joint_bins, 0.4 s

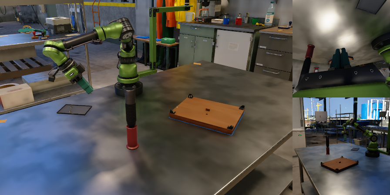R joints 30 52 -70 86 0 142 135, 196 -339 163, 23 51 -83, -91 42 0, 6. Camera 1079 -730 534, -71 57 -40, 63 78 -2

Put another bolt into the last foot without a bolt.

85 125 123 96 122 122 135 0
